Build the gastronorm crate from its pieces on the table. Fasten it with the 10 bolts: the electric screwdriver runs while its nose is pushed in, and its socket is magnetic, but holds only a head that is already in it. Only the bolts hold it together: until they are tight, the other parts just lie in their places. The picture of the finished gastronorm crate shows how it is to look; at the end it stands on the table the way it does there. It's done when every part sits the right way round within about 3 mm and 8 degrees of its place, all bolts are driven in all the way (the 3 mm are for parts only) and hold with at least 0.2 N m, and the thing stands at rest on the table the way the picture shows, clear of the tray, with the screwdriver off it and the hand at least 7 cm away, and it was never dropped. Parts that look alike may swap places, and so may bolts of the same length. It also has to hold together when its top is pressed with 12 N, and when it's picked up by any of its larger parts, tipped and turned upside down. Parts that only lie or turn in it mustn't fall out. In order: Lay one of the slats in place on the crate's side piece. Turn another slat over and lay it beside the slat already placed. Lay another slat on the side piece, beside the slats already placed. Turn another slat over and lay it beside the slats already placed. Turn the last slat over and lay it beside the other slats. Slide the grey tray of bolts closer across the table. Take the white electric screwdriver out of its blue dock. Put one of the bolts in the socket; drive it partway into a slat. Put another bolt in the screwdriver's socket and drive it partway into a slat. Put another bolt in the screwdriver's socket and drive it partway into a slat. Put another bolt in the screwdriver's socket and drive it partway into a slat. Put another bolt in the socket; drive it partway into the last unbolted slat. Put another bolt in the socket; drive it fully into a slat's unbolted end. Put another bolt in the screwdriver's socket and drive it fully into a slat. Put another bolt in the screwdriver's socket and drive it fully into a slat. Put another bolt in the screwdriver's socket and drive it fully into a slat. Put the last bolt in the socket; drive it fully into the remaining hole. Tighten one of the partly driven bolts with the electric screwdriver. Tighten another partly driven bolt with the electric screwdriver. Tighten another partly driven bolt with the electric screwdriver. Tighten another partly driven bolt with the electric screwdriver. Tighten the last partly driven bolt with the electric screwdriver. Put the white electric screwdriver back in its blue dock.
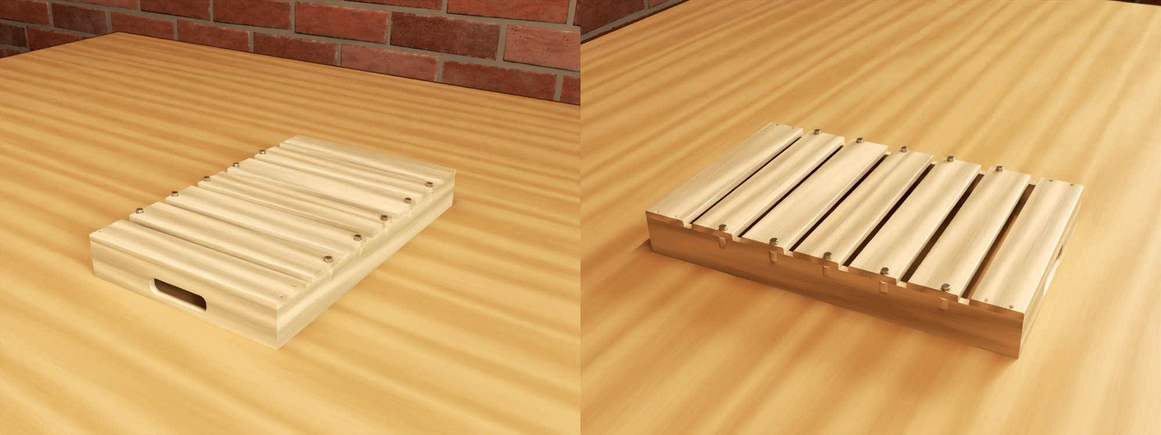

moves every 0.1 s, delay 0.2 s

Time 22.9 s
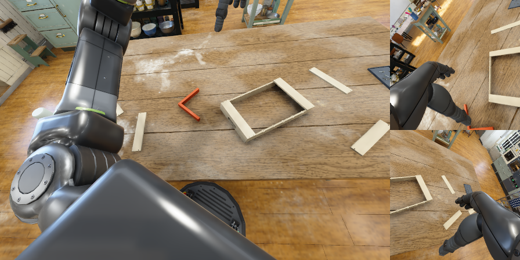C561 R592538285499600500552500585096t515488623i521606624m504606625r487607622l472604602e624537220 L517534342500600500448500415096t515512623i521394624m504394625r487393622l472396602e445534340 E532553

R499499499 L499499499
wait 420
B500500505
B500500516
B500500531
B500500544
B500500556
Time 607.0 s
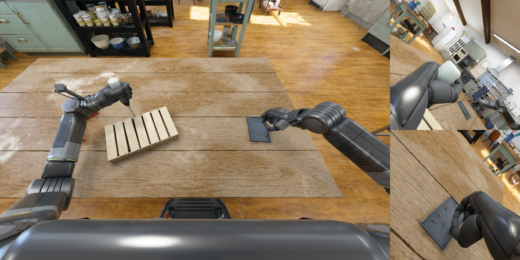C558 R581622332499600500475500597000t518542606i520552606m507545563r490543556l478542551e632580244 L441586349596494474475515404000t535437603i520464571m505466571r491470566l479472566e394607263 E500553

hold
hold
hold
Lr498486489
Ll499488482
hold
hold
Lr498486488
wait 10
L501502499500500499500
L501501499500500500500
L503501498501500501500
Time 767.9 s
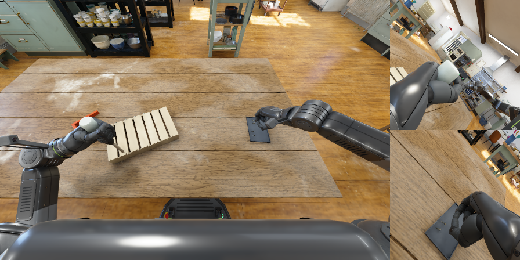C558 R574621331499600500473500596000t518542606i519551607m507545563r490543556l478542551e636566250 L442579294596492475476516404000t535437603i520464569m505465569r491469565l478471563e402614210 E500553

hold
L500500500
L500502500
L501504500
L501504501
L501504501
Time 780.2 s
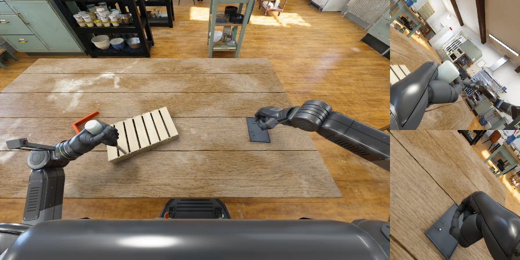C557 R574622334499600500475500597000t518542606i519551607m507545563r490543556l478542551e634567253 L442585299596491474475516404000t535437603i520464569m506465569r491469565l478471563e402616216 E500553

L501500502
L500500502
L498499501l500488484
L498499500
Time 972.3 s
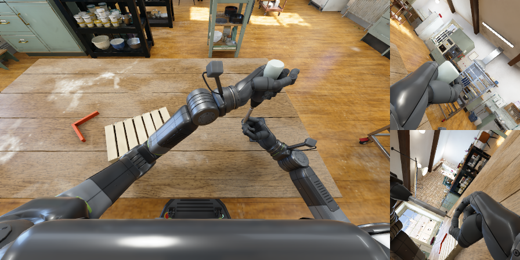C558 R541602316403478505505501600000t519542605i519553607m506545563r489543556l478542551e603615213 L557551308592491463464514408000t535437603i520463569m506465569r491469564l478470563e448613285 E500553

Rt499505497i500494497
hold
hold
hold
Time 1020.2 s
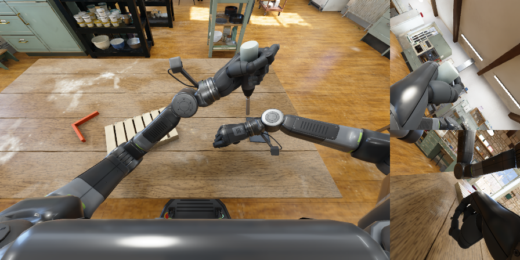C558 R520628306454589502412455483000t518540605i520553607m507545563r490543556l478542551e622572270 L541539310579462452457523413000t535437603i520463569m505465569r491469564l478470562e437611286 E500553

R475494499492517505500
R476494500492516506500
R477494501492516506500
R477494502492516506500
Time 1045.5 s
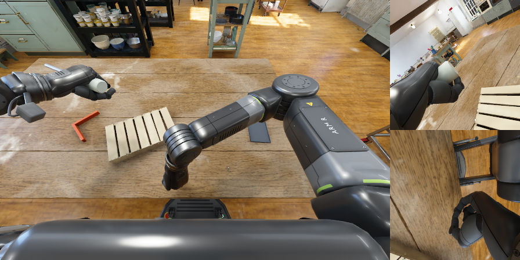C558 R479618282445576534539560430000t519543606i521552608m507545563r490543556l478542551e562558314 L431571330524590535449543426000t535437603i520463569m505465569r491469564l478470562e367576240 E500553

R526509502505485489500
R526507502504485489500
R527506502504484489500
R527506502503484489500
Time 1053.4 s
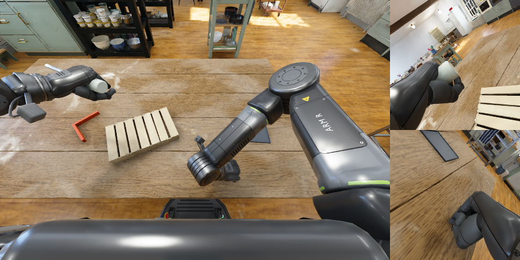C558 R529636285500600500597500526000t521544580i518547624m506544574r490540566l478539559e560553315 L430571330524590535449543426000t535437603i520463569m505465569r491469564l478470562e367576240 E500553

R502499495
R502499495
R502498496
R502496497
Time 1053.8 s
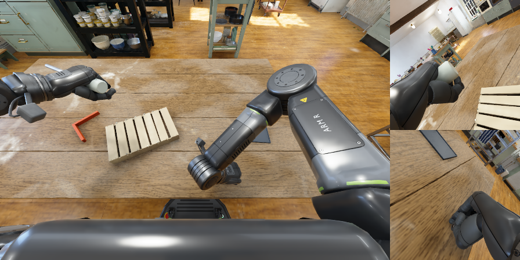C558 R529636283500600499597500526000t521544580i518547624m506544574r490540566l478539559e559554315 L430571330524590535449543426000t535437603i520463569m505465569r491469564l479470562e367576240 E500553

R502492498
R502486499
R502480499e498481501
R501477499
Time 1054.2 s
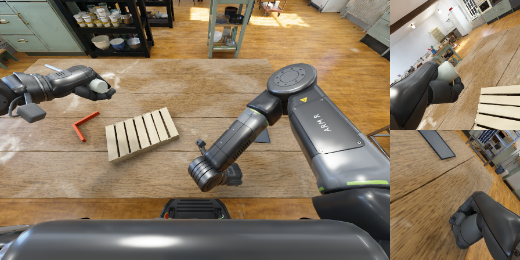C558 R530633282500600499597500526000t521544580i518547624m506544574r490540566l478539559e560552315 L430571330524590535449543426000t535437603i520463569m505465569r491469564l479470562e367576240 E500553

R501479499
R501485500 Ll499489485
R501492500 Li501491486
hold
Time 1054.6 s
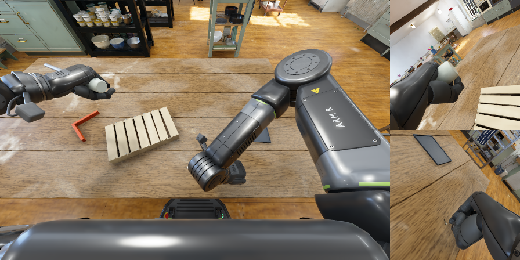C558 R531625280500600500597500525000t521544580i518547624m506544574r490540566l478539559e562545312 L432571329524590535448543426000t535437603i520463569m505465569r491469564l479470562e368576241 E500553

Lm500489491
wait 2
Rt500500504i499506502
Rt499496522i498521504
R501499499t496476540i497541503
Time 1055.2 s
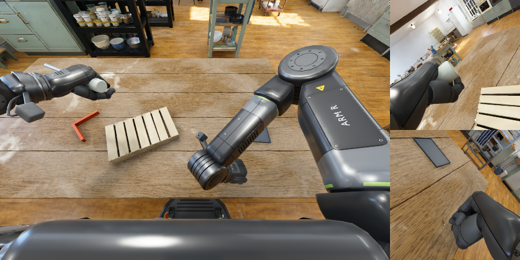C558 R531624280500600499597500525000t521544580i518547624m506544574r490540566l478539559e562545312 L432571329524590535448543426000t535437603i520463569m505465569r491469564l478470562e368576241 E500553

Rt495452539i499550499
Rt495448522l501500500
Rt498468505i500522496 Li501491487
Rt499486498i500511497 Lm500489490
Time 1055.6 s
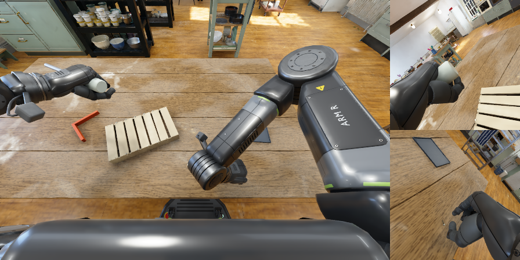C558 R531624280500600499597500525038t517513624i515589628m506544574r490540566l478539559e562545312 L432571329524590535448543426000t535437603i520463569m505465569r491469564l478470562e368576241 E500553

Rt500495498
hold
hold
hold
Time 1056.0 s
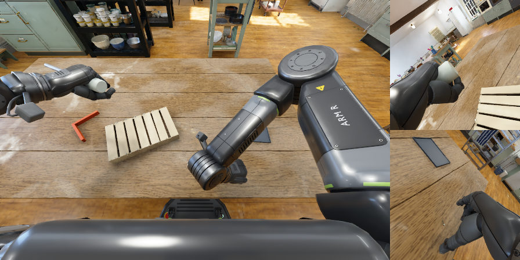C558 R531624280500600499597500525070t515489623i515604624m506544574r490540566l479539559e562545312 L432571329524590535448543426000t535437603i520463569m506465569r491469564l478470562e368576241 E500553

hold
hold
hold
Ll500489485
hold
hold
Lm500488491
hold
Lr498488490
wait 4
Lm499489491l499489485
hold
hold
Lr499488490
hold
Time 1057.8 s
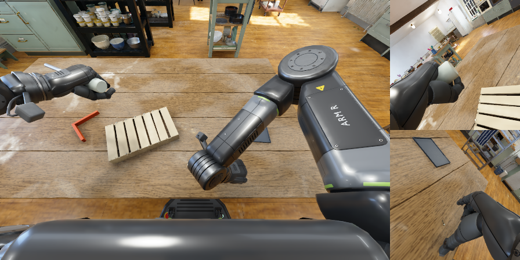C558 R531624280500600499597500525072t515488623i515605624m506544574r490540566l479539559e562545312 L432571329524590535448543426000t535437603i520463569m505465569r491469564l478470562e368576241 E500553

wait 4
Rt500506502i500497501
R501499500501502501500t500512502i500492501
R501500500501505501500t500515501i500488501
R501500500502509502500i500489500
R500500499503513504500t500506500
R500500499503516505500i500493491
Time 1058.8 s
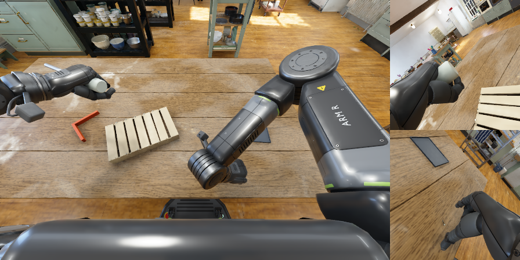C558 R531624280499600501598501518051t515502626i515592626m506544574r490540566l479539559e563545312 L432571329524590535448543426000t535437603i520463569m505465569r491469564l478470562e368576241 E500553

R501500499503518505500t499487498i500489483
R501500500504518505500i501489483 Lm500489490
R501499500504518505500t500490499i501491489
R500499500504519504500i501490497
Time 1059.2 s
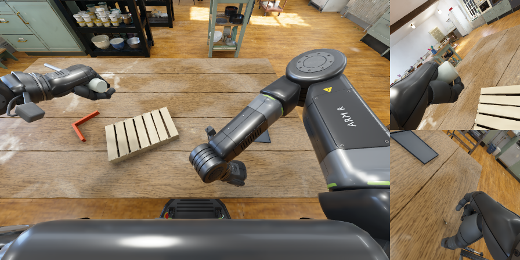C558 R531624280493599507600508494052t515494625i516579611m506544574r490540566l479539559e568546312 L432571329524590535448543426000t535437603i520463569m505465569r491469564l478470562e368576241 E500553

R501499500503519504500i501489500
R501499500503519504500i501488500
R501499500504519504500t500505501i500498499
R501498500504518504500t500516502i501496497m500500498r500500499l500501499 Ll500489485
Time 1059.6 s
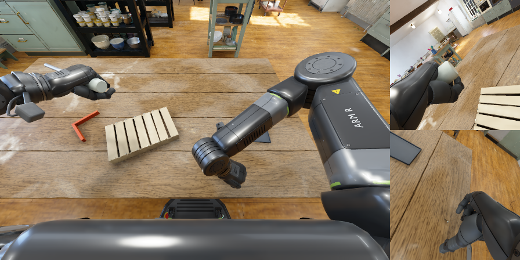C558 R531624281490598515594514468049t515492624i517567608m506544574r490540566l479539559e573547311 L432571329524590535448543426000t535437603i520463569m505465569r491469564l478470562e368576241 E500553

R500498500503518504500t501528501i502492495m500500497r500500497l500500497e512498497
R500498500503519504500t501534499i502487494m500500497l501500497
R501499500503519504500i502489496m500500497r500500497l501501497 Lm500488491
R501499500503519504500t501519495i502489497m500500497r500500497l501501498
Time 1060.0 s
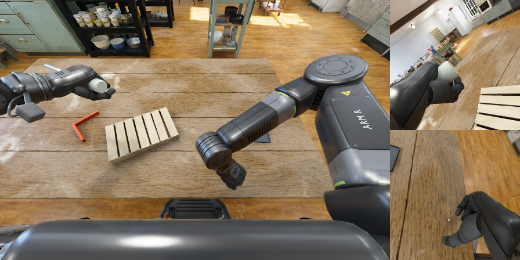C558 R529623283490597522582521447019t516517626i519558603m506544572r490540563l479539557e576547312 L430571330524590535449543426000t535437603i520463569m505465569r491469564l479470562e367576240 E500553

R500498500503519504500t501510495i501492499m500500497l500500498 Li500491487
R500497501502519504500t501505493m500500497r500500497l500500498
R500498501502518504500t500501493i500498501m500500497l500500498
R501499501502518504500t500499494m500500497r500501497l500501498
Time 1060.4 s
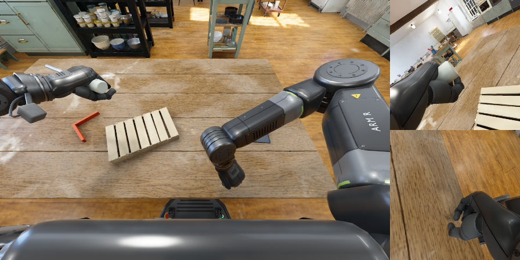C558 R529623284492595529563527428000t517536620i521547601m506544568r490540560l479540554e582548310 L430571330524590535449543426000t535437603i520463569m506465569r491469564l479470562e367576240 E500553

R500499500502519504500t499484498i498508505m500500497l500501498
R500498501501519504500t500498494i498509506m500500506r500500505l500499504
R500498501501519504500t501501492i498512505m500500506 Ll499489485
R500499501501519504500e514499494
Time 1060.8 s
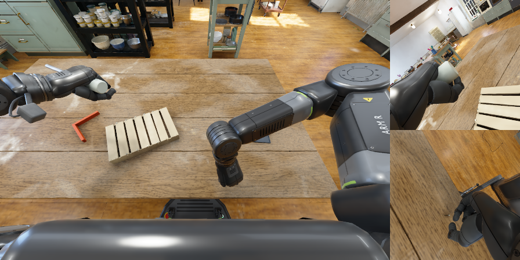C558 R530624287495594533540532414006t516527614i520553605m506543566r490541559l478540553e590551310 L432573333524590535448543426000t535437603i520463569m506465569r491469564l479470562e368578244 E500553

R500499500500519504500m500500502r500500502
R499498500500519504500i499502500m500500502r500500502l500500502
R499498501500519505500m500500502r500500502
R500499501500519504500m500500502r500500502 Li501491487
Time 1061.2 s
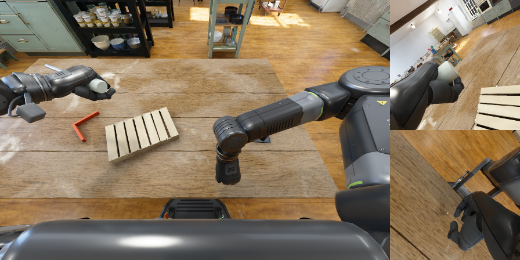C558 R528622285499594534514534407003t518534607i518560608m506543572r490540564l478539557e594549305 L430571330524590535449543426000t535437603i520463569m506465569r491469564l478470562e367576240 E500553

R501499501499519504500m500500502l501500501
R500499501499519504500
R500499501499518504500
R499500501498518504500
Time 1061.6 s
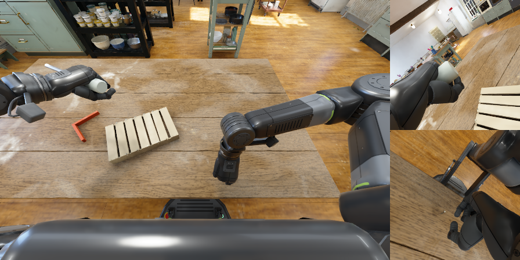C558 R528622286503594533486533407003t518534607i518561608m506543574r490540566l479539559e600551301 L430571330524590535449543426000t535437603i520463569m506465569r491469564l478470562e367576240 E500553

R499500501498519504500
R500500501497519504500
R501500501497519504500e514501489
R501501501497519504500
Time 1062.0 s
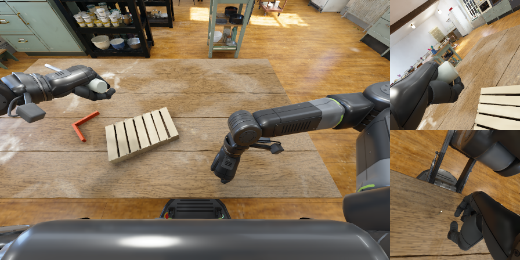C558 R527622286507596528460529413003t518534607i518561608m506543574r490540566l479539559e606553297 L430571330524590535449543426000t535437603i520463569m506465569r491469564l478470562e367576240 E500553

R501501500497519504500
R501501500497518503500 Lm499489490
R501502500496518503500
R501502500496519503500
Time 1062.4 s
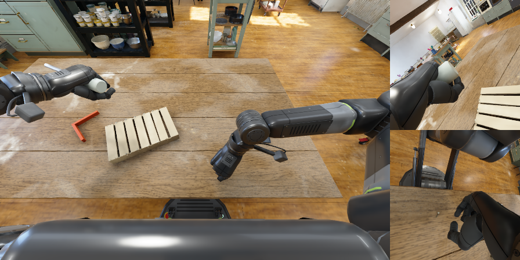C558 R527622286509597522437522426003t518534607i518561608m506543574r490540566l479539559e611554292 L430571330524590535449543426000t535437603i520463569m506465569r491469564l478470562e367576240 E500553

R501502500496519503500 Lr498488490
R501502499496518503500
R502502500496518503500
R502503500495519503500
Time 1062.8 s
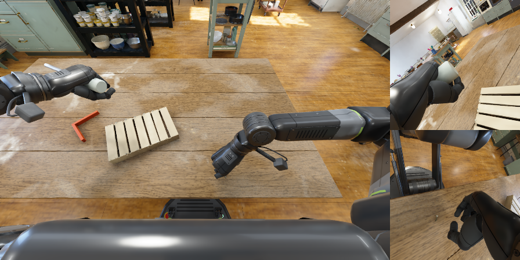C558 R527623286510599513419516444003t518534607i518561608m506543574r490540566l479539559e615556287 L430571330524590535449543426000t535437603i520463569m505465569r491469564l478470562e367576240 E500553

R502504500495519502500e510501488
R502504499495519502500
R503503499496518502500
R503504499495518503500 Lr499488490l500489485
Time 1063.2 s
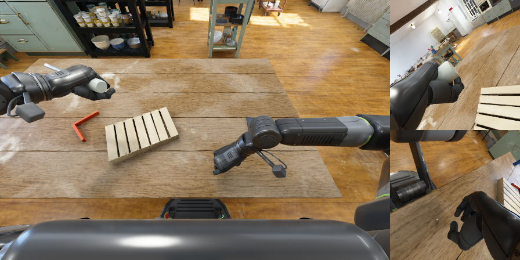C558 R528625286509600504406510467003t518534607i518561608m506543574r490540566l479539559e619557282 L430571330524590535449543426000t535437603i520463569m505465569r491469564l478470562e367576240 E500553

R503504499495518503500
R504504500495519502500 Lm500488491
R504504500496519502500
R504504500495519503500
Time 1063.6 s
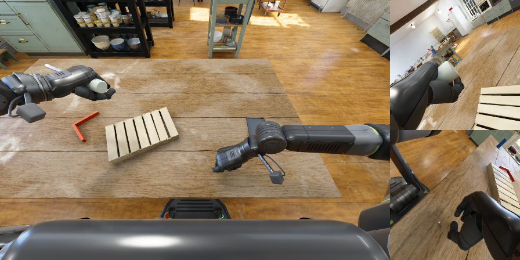C558 R530629287505600495400505492003t518534607i518561608m506543574r490540566l479539559e625561278 L432573333524590535448543426000t535437603i520463569m505465569r491469564l479470562e368578244 E500553

R505504500495519503500
R505505501496518503500
R505506500496517503500
R504508501496514502500
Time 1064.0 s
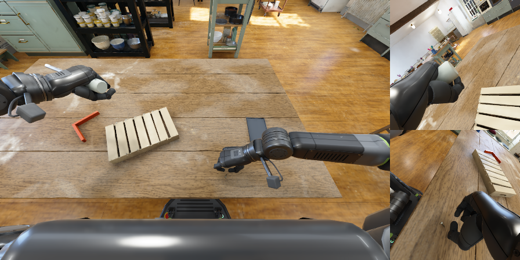C558 R531631287499599487402502519003t518534607i518561608m506543574r490540566l479539559e628562271 L432573333524590535448543426000t535437603i520463569m505465569r491469564l479470562e368578244 E500553

R504509501497510502500
R503509500499505501500
R502507500
R501504500500501500500
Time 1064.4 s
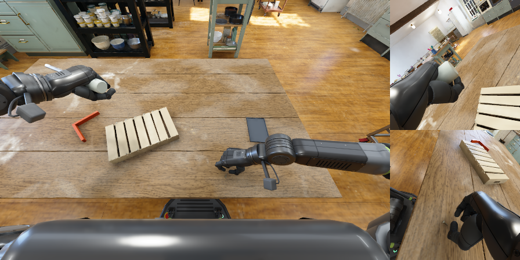C558 R533635287494598484406500534003t518534607i518561608m506543574r490540566l479539559e630564267 L432573333524590535448543426000t535437603i520463569m505465569r491469564l479470562e368578244 E500553

Ll499489485
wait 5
R500500499
R500502499
R500504497
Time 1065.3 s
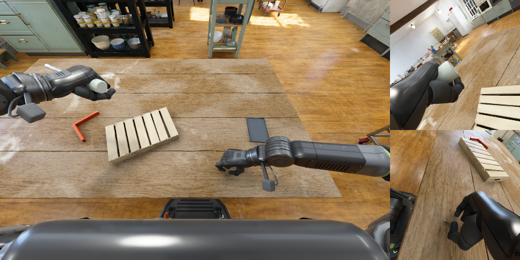C558 R533636287494598484406500534003t518534607i518561608m506543574r490540566l479539559e630565267 L432573333524590535448543426000t535437603i520463569m505465569r491469564l478470562e368578244 E500553

R500507496
R500509495 Lm500489490
R501510495
R501510496
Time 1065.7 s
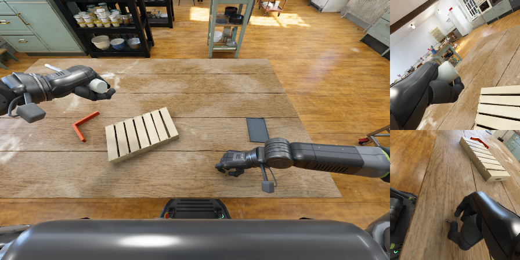C558 R532638286494598484406500534003t518534607i518561608m506543574r490540566l479539559e629566267 L432573333524590535448543426000t535437603i520463569m505465569r491469564l478470562e368578244 E500553

R501508499e499501503
R500506500
R500503501
hold
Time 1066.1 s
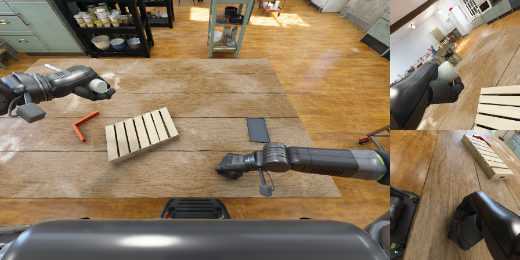C558 R533642285494598483406500535003t518534607i518561608m506543574r490540566l479539559e629567268 L432573333524590535448543426000t535437603i520463569m506465569r491469564l478470562e368578244 E500553

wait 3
Ri500499501
Rt499499501
Lm500488491
R501502500t499500500i500498500 Ll500489485
Rt500501499i500498499
R501503500t500504498i501496498m500500498r500500498l500500499
Rt501506497i501494497m500500497r500500497l500500497
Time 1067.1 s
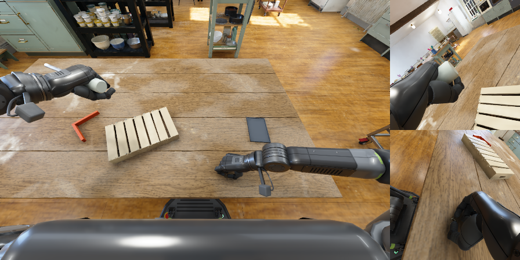C558 R532642285494598484406500535003t518534606i518559608m506543574r490540566l479539559e629567268 L432573333524590535448543426000t535437603i520463569m506465569r491469564l478470562e368578244 E500553

Rm500500497
Rt500503499i500497499m500500497r500500497
R501501500t500501501i500500501m500500497r500500497l501501498
R501502500t499497502i499503502m500500497l501501498
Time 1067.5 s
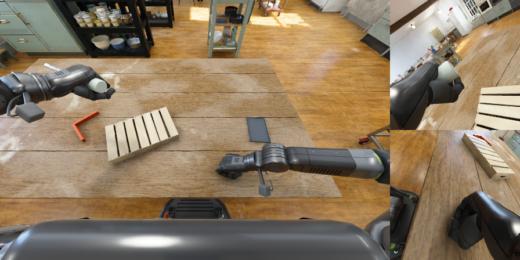C558 R532643285494598484406500534000t518539603i519554605m507543571r490540563l479539557e629567268 L432573333524590535448543426000t535437603i520463569m506465569r491469564l479470562e368578244 E500553

R501503500t499497503i499503503m500500497r500501498l500501498 Lm499489491
Rm500501500r500501500l499500500 Li501491486
Rm500500502r500500502l500500502 Ll499489485
Rt500499502i500502502r500500502
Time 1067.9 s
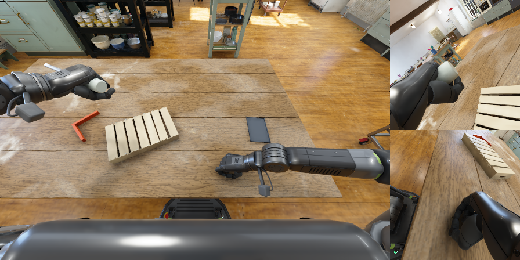C558 R532643285494598484406500534000t518539604i519554605m507543568r490541561l479540554e629567268 L432573333524590535448543426000t535437603i520463569m505465569r491469564l479470562e368578244 E500553

R501502500i500501502
Rt500501501i500499501r500500499l500500499
Rt500503499i500497499m500500497r500500497l500500498
Rt500503499i500498499
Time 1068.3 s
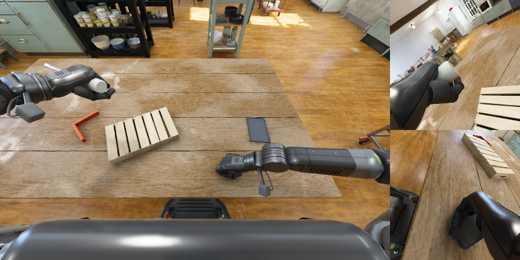C558 R532643285494599484406500534000t518539604i519554606m507543570r490541562l479540556e629567268 L432573333524590535448543426000t535437603i520463569m505465569r491469564l478470562e368578244 E500553

Rt500504499i500497499m500500497r500500497l500501498
Rm500500497r500501497l500501498
Rm500500497l500501498
Rr500501498l500501498
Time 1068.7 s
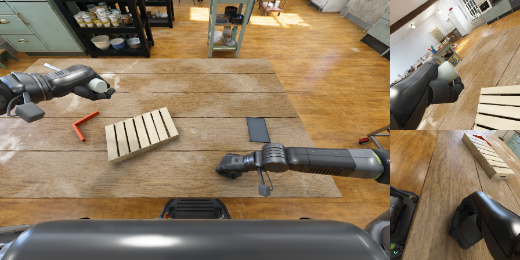C558 R532643285494598484406500534000t518540604i519553606m507543566r490541559l479541553e629567268 L432573333524590535448543426000t535437603i520463569m505465569r491469564l478470562e368578244 E500553

Rm500501498r499501498
Rl500501499
Li501491487m500489490
Rm500501499r500501499
hold
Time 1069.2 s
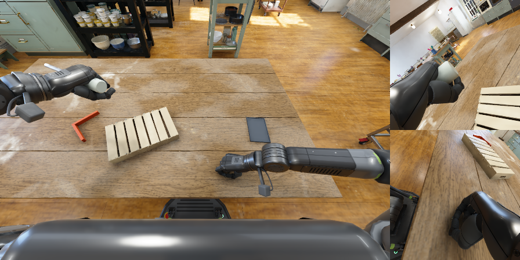C558 R532643285494598484406500534000t518540604i519553606m507545562r490543556l478542551e629567268 L432573333524590535448543426000t535437603i520463569m506465569r491469564l479470562e368578244 E500553

hold
hold
hold
hold
hold
hold
hold
Lm500488491
hold
hold
Ll500489485
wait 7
Lr498488490
hold
hold
hold
hold
hold
Ll499489485
L501498500499501500500
R501500500 L504497500498501498500r499488490
R501497500i501496499 L507495500497502496500
R500491500499500501500 L512491499495503493500
R497485502498501502500t500504499i501495498 L516488498493504490500
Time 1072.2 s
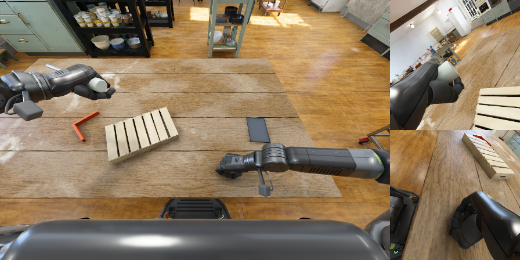C558 R532642285494598484406500534000t518540605i519554606m507545562r490543556l478542551e629567268 L433572332528590533448543426000t535437603i520463569m506465569r491469564l478470562e368577245 E500553

R491482507495502503500t500505498 L520486497492505487500
R485483512491503504500 L523485497491506485500m499489490
R480486518488505507500 L524485498490506485500
R477489520486507508500 L524485498490506485500
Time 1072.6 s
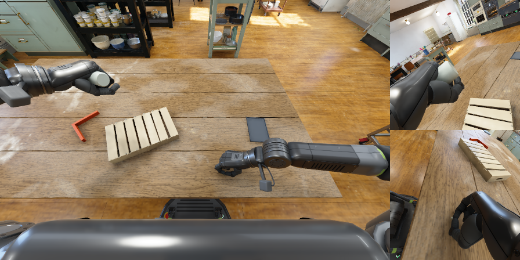C558 R529635284490597477407499537000t518540605i519553607m507545562r490543556l478542551e628564267 L442566328545587520451543425000t535437603i520463569m506465569r491469564l478470562e368574247 E500553

R476491520485508509500 L524484497490506485500
R476491519485509509500 L526483496490506485500
R477490518486510510500 L527482496490505486500
R480490517487511510500 L529483495490505486500
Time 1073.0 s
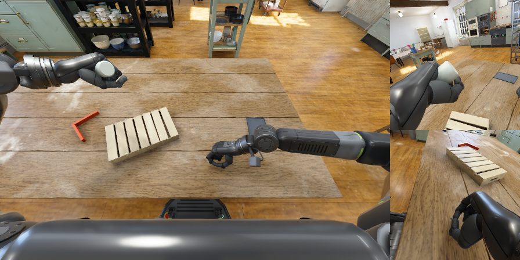C558 R517630293476588460411497546000t518540605i519553607m507545562r490543556l478542551e621566277 L451559326564576503454542422000t535437603i520463569m505465569r491469564l478470562e370577255 E500553

R484490515488512509500 L531483495490505486500
R486490513489513509500 L533483495489505486500
R488490512490513509500 L534483495489505486500
R490491511490514509500e500505498 L536484494489505486500
